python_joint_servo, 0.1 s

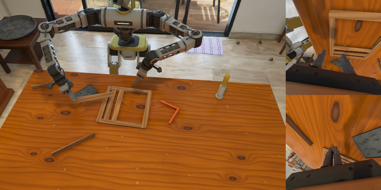R joints 91 57 -108 85 -67 46 84, 542 -258 100, 28 44 -85, -85 -29 -43, 5. L joints 93 52 -96 112 -71 69 -47, 387 118 164, -10 -40 -91, 97 -24 0, 48. Torso joints 372. Base. Camera 1367 229 1171, -64 -5 -77, -8 100 0
right.servo_j([1.588, 0.987, -1.891, 1.480, -1.172, 0.811, 1.462])
right.gripper.move(0.005)
left.servo_j([1.620, 0.902, -1.673, 1.959, -1.247, 1.205, -0.828])
left.gripper.move(0.048)
torso.move(0.372)
base.move(0.000, 0.000, 0.000)

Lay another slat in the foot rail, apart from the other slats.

right.servo_j([1.513, 0.891, -1.806, 1.423, -1.083, 0.824, 1.203])
right.gripper.move(0.000)
left.servo_j([1.553, 0.895, -1.630, 1.940, -1.232, 1.167, -1.129])
torso.move(0.375)
